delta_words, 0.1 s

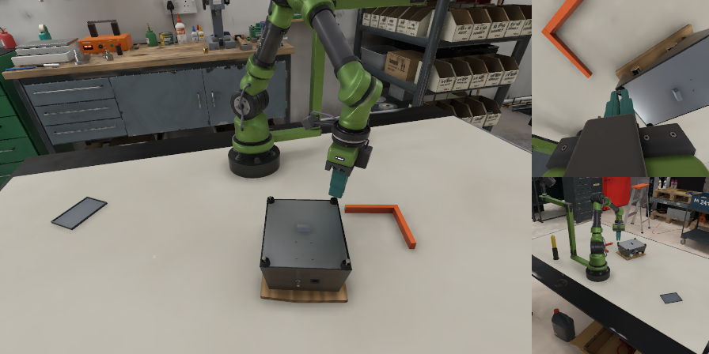R 139 379 508, -7 100 6, -47 2 -89, 6. Camera 505, -2 56 83, 100 4 0

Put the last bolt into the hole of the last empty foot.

R left 4 down 2 away 1 tipaway 0 close 6
